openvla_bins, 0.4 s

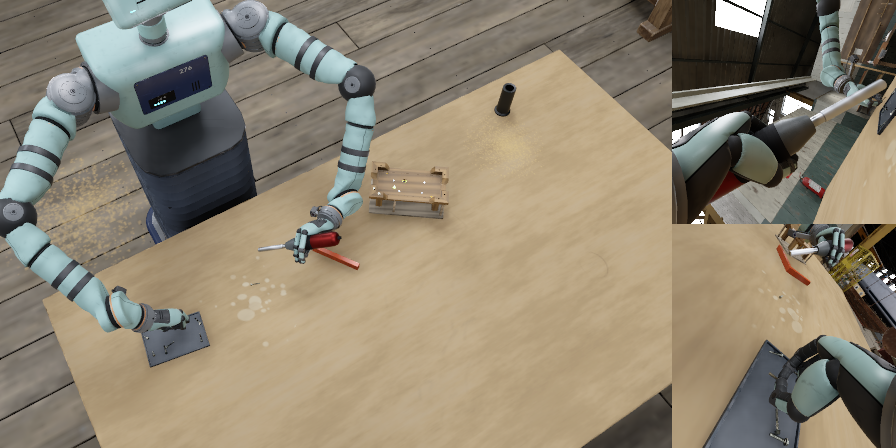R -388 253 1560, 0 53 85, 97 -20 12, 0, tips 15 34 90, 16 45 91, 5 38 53. L -88 85 1551, -31 95 -2, 48 17 86, 0, tips 12 -35 102, 17 -40 103, 4 -35 101. Base. Camera 1492, 0 -52 -86

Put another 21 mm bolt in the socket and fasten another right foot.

151 79 146 121 109 82 0 128 128 128 128 128 128 128 128 128 128 128 128 128 128 128 0 128 128 128 128 128 128 128 128 128 128 128 128
